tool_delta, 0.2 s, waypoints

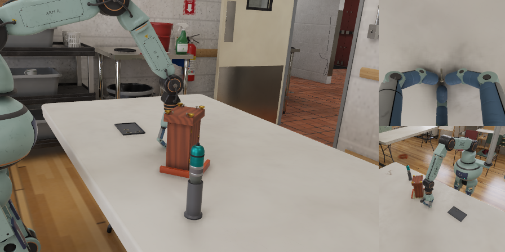R -33 493 1313, 8 100 5, 0 5 -100, 14, tips 0 -15 132, 12 7 132, -14 8 132. Base. Camera 494, 2 29 96, 100 -6 0

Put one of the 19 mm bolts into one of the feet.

R501500494500500500502t500500500i500500500m499501500 B500500500
